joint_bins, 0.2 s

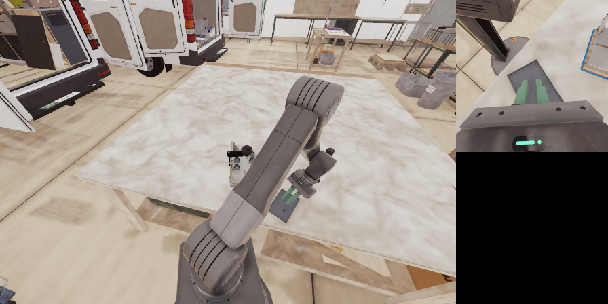R joints 52 57 81 13 78 13, 294 -326 54, -19 58 -79, 95 32 0, 16. Torso joints 449. Base. Camera -87 -13 736, 73 -10 -68, -13 -99 0

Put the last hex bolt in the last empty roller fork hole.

144 136 123 144 141 137 38 128 128 128 128
